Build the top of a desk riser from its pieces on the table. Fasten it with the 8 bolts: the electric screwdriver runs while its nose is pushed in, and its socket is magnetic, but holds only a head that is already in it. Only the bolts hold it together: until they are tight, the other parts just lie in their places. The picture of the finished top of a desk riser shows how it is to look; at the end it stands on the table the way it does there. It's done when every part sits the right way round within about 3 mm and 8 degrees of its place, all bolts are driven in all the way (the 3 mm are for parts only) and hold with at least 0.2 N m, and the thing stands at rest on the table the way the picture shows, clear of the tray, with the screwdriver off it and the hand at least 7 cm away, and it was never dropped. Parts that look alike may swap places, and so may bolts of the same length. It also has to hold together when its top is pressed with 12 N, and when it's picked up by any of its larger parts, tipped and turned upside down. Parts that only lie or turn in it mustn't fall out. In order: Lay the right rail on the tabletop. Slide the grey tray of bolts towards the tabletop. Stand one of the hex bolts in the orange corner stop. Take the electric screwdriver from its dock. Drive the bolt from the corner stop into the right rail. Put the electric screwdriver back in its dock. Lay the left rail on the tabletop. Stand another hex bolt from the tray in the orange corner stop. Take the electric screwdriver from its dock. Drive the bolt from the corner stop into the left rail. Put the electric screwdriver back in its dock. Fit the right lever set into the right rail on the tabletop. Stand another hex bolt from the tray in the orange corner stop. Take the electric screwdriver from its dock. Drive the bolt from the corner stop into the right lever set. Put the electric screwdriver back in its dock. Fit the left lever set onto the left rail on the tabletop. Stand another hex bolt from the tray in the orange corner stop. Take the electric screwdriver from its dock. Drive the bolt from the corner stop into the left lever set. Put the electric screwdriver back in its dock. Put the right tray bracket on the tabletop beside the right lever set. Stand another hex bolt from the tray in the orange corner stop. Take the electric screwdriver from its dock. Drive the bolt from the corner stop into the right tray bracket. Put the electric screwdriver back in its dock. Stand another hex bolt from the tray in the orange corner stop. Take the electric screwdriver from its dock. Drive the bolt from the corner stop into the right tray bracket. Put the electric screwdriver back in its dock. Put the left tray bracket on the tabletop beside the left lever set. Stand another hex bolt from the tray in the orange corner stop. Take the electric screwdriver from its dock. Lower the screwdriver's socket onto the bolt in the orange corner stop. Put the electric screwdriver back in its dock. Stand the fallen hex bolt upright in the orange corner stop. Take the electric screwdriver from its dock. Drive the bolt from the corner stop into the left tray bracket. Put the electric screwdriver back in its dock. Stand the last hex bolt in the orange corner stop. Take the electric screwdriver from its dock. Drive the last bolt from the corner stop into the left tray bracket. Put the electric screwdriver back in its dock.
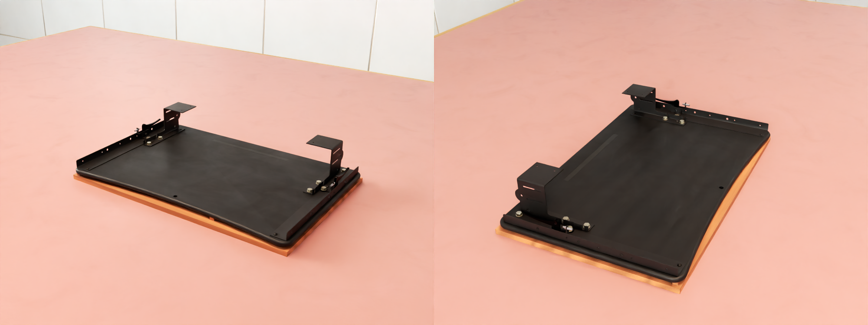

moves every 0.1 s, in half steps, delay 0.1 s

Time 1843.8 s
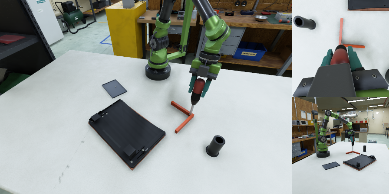C543 R547596355487597480416500554041e529507432

hold
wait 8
R500500500
R502502501
R504504500500498500500
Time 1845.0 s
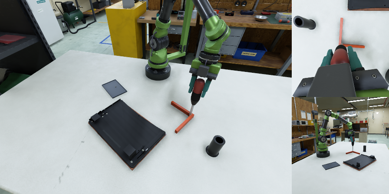C543 R547596355487597480416500554041e529507432

R504504500500488500500
R504502500501476498500
R502502501501470498500
R500502500500468500500
